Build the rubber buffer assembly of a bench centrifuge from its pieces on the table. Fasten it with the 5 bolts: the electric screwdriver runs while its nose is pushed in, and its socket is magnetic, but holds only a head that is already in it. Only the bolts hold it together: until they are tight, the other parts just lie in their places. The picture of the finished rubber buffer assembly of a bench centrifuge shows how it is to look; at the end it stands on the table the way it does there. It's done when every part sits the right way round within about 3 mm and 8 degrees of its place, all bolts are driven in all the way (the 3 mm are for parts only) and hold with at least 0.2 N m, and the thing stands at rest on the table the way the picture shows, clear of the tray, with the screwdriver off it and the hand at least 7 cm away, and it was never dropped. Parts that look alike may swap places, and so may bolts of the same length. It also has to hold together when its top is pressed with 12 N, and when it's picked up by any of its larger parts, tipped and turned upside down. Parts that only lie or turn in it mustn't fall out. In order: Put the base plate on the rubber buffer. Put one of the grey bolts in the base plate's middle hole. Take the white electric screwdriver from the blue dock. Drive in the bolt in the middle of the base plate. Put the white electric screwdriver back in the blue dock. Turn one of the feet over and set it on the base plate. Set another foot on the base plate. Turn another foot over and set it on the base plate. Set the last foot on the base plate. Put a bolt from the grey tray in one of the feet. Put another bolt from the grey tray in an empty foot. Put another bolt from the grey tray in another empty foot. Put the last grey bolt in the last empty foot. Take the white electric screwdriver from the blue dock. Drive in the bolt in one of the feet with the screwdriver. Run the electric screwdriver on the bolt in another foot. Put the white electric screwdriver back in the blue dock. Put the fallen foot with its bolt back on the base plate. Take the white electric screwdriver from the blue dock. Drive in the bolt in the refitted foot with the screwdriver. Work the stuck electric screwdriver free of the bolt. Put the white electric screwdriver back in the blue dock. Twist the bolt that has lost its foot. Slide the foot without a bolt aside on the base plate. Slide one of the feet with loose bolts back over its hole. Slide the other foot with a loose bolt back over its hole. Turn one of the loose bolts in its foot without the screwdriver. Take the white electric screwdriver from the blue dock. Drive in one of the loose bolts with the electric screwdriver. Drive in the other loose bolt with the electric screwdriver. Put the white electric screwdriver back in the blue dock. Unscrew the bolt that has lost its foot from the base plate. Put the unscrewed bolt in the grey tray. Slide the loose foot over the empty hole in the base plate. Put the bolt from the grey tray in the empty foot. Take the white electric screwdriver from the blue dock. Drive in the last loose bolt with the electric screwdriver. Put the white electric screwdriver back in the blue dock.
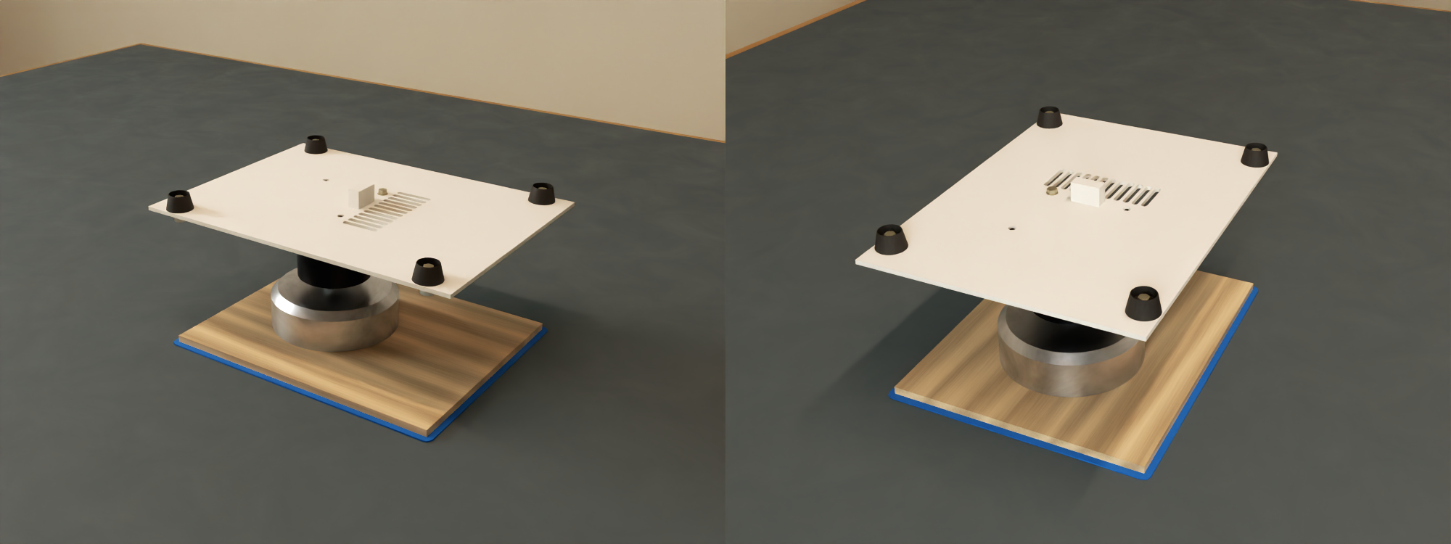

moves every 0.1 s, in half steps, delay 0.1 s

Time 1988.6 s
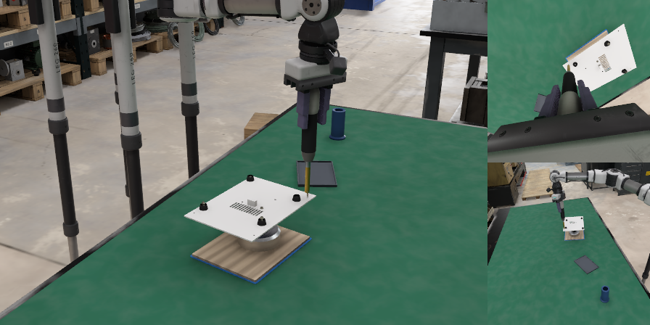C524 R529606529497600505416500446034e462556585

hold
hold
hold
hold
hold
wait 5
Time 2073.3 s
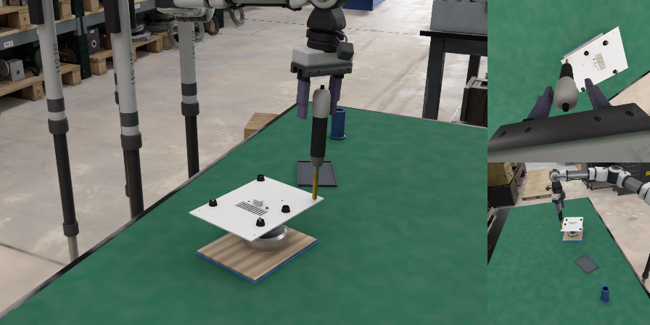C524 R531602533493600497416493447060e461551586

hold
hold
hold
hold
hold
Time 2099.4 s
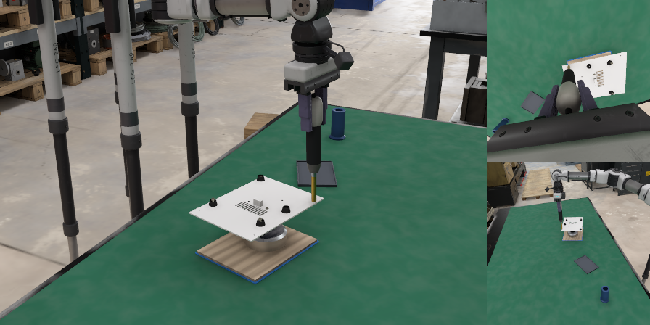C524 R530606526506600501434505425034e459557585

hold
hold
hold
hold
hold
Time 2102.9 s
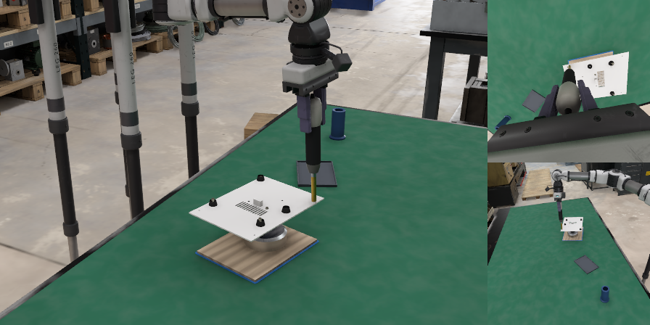C524 R529606525508600504435508425034e460558585

hold
hold
hold
hold
hold
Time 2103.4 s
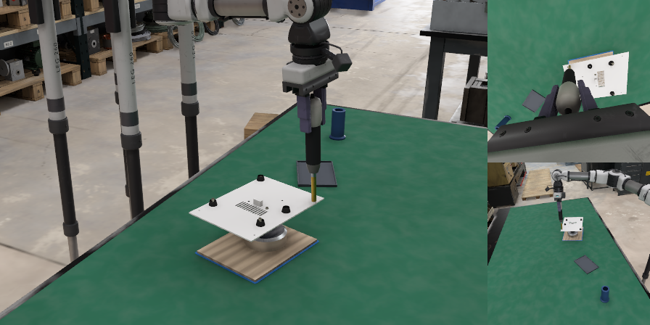C524 R529606525508600504435508425034e460558585

hold
hold
hold
hold
hold
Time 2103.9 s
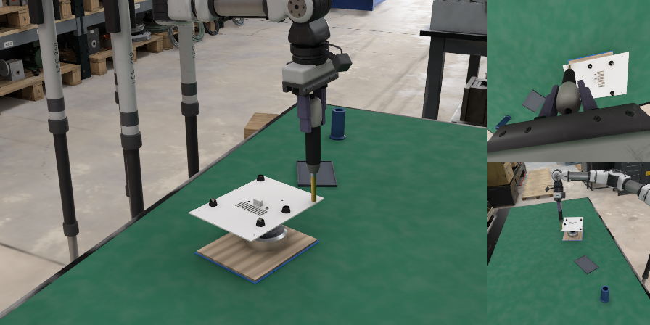C524 R529606525508600504435508425034e460558585

hold
hold
hold
hold
hold
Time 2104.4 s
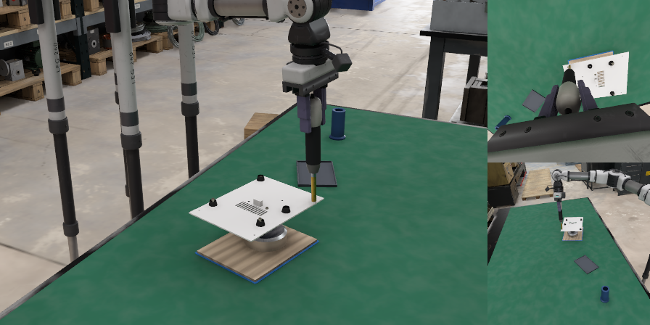C524 R529606525508600504435508425034e460558585

hold
hold
hold
hold
hold
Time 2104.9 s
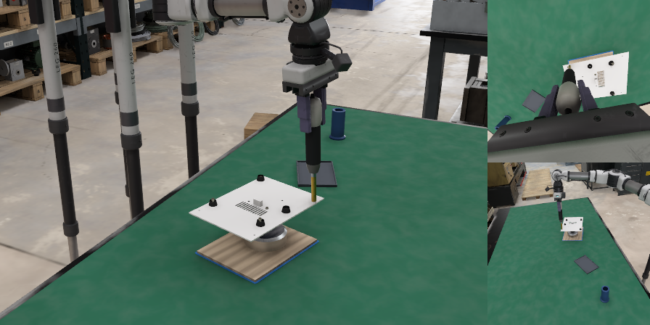C524 R529606525508600504435508425034e460558585

hold
hold
hold
hold
hold
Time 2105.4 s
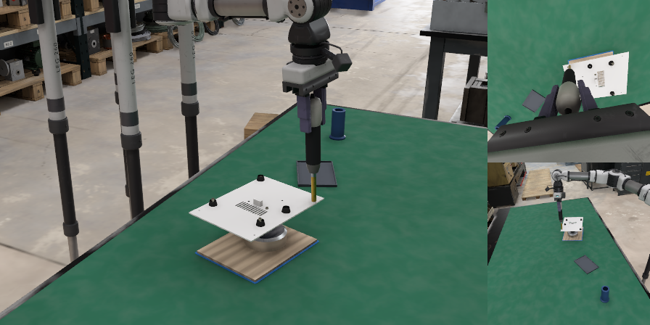C524 R529606525508600504435508425034e460558585

hold
hold
hold
hold
hold
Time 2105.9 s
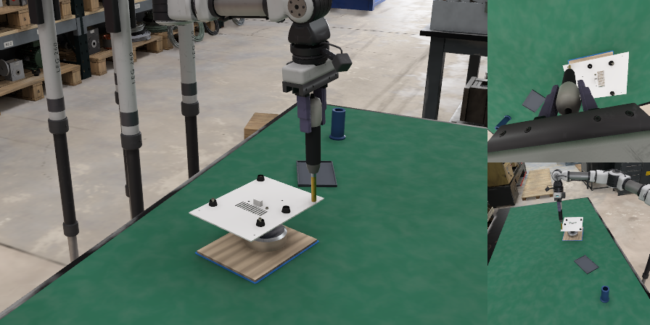C524 R529606525508600504435508425034e460558585

hold
hold
hold
hold
hold
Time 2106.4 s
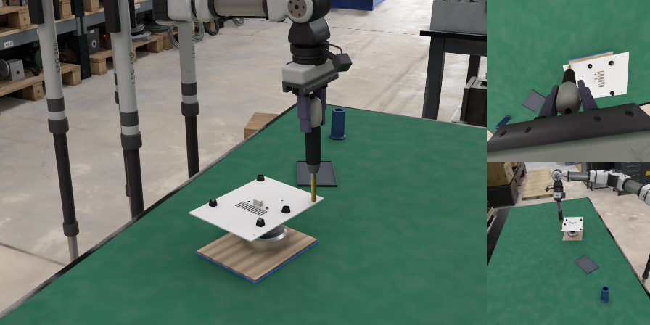C524 R529606525508600504435508425034e460558585

hold
hold
hold
hold
hold
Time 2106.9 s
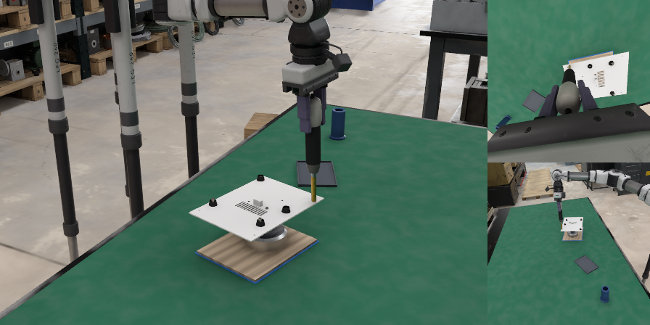C524 R529606525508600504435508425034e460558585

hold
hold
hold
hold
hold
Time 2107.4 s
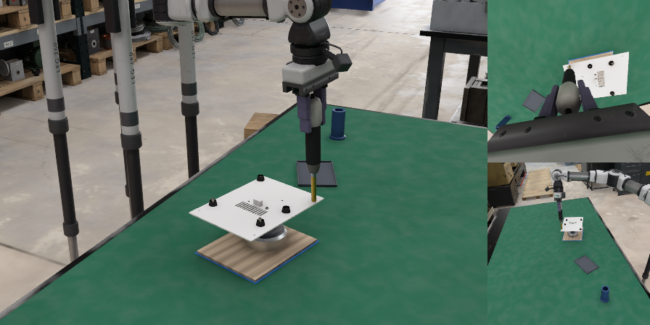C524 R529606525508600504435508425034e460558585

hold
hold
hold
hold
hold
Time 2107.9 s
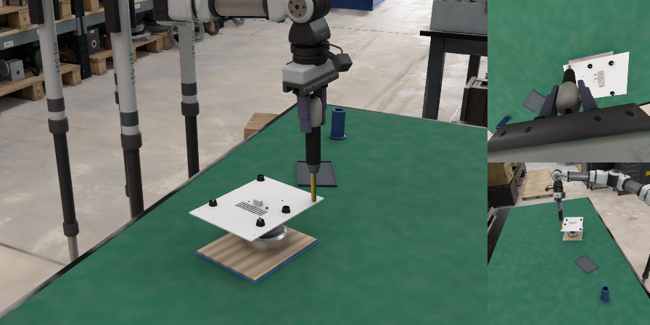C524 R529606525508600504435508425034e460558585

hold
hold
hold
hold
hold
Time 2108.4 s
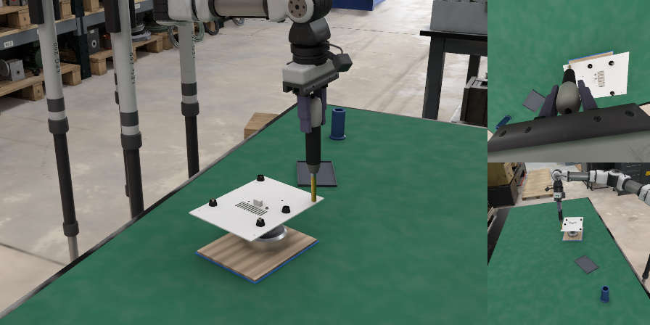C524 R529606525508600504435508425034e460558585

hold
hold
hold
hold
hold
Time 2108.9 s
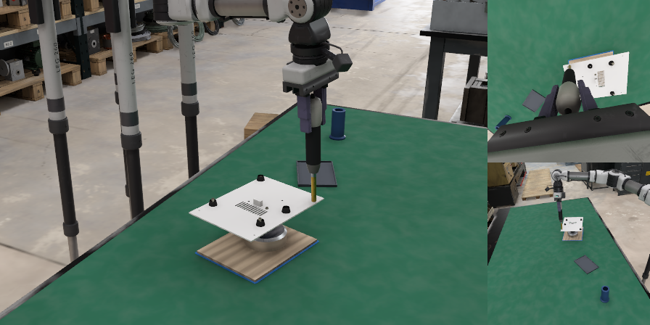C524 R529606525508600504435508425034e460558585

hold
hold
hold
hold
hold
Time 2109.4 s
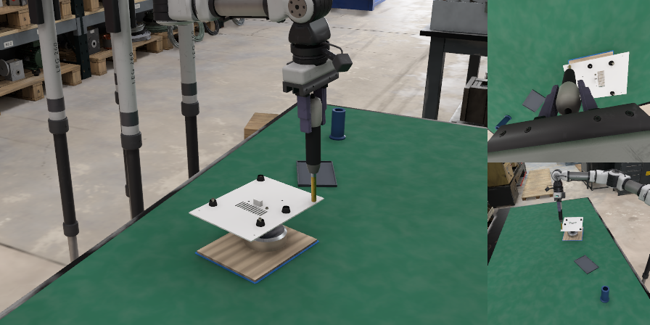C524 R529606525508600504435508425034e460558585

hold
hold
hold
hold
hold
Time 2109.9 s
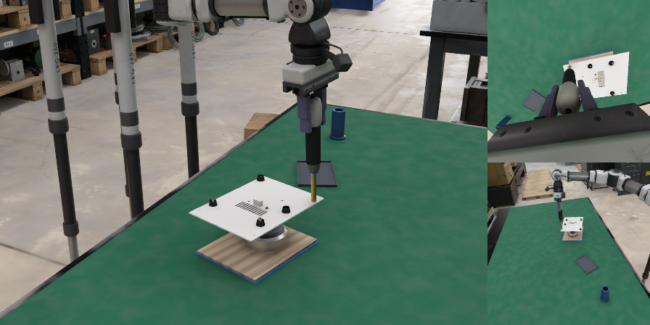C524 R529606525508600504435508425034e460558585

hold
hold
hold
hold
hold
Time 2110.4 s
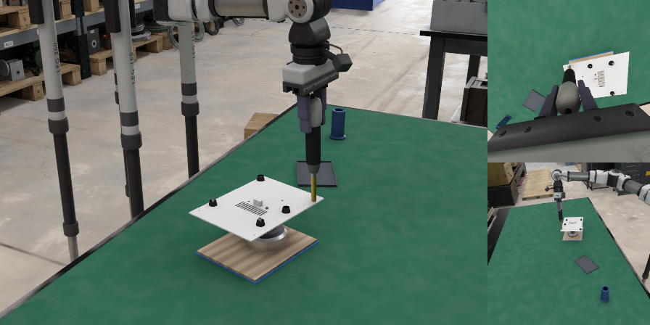C524 R529606525508600504435508425034e460558585

hold
hold
hold
hold
hold
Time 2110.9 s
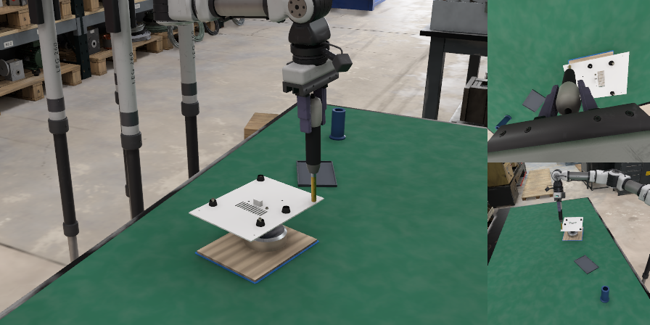C524 R529606525508600504435508425034e460558585

hold
hold
hold
hold
hold
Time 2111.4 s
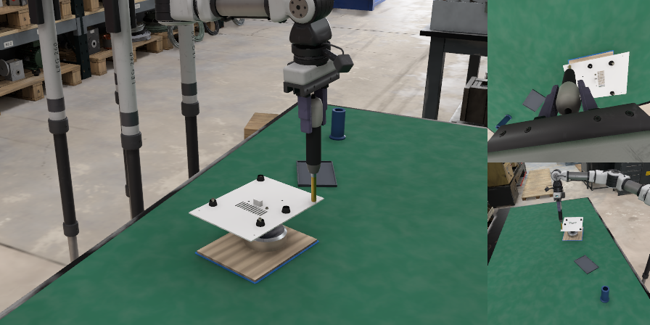C524 R530606525507600505435508425034e461557585

hold
hold
hold
hold
hold
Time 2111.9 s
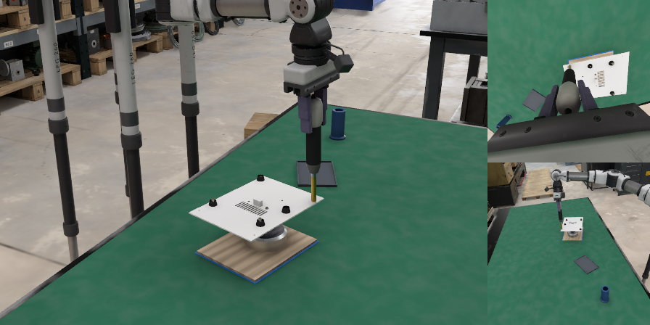C524 R530606525507600505435508425034e461558585

hold
hold
hold
hold
hold
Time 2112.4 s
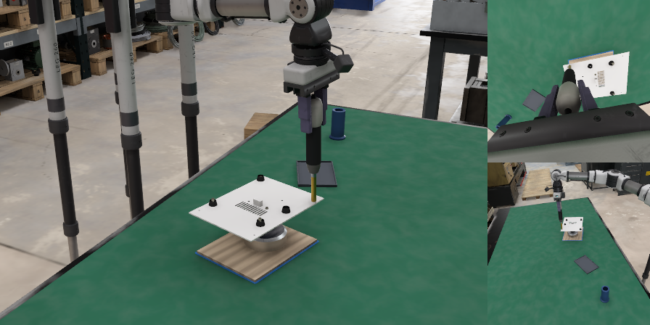C524 R530606525507600505435508425034e461558585

hold
hold
hold
hold
hold
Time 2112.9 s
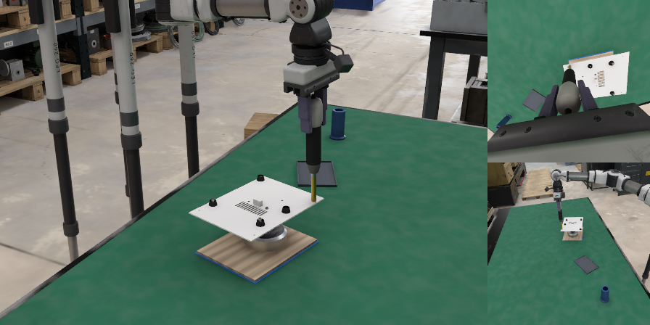C524 R530606525507600505435508425034e461558585

hold
hold
hold
R487532498
R485532496
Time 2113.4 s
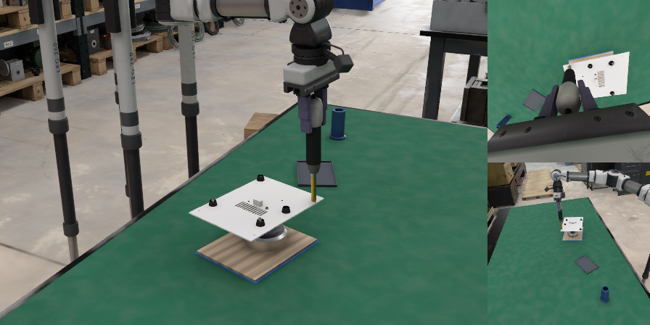C524 R530606525507600505435508425034e461558585

R486534495
R486538495512502491500
hold
R485540496
hold
